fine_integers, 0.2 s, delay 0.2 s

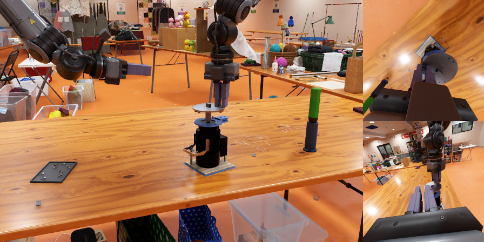R 259 -120 1086, 12 98 -15, 99 -13 0, 12. L 358 84 979, 0 0 -100, -88 -48 0, 11. Base. Camera 1160 -602 1236, -79 53 -29, 56 83 -1
25901,-12013,108587,-14184,-12487,-12203,1156,35847,8391,97862,-26983,16008,-6,1131,0,0,0

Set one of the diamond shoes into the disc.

25899,-12015,108590,-14171,-12479,-12207,1156,35820,8526,97405,-27038,15916,-6,34,6,-17,1
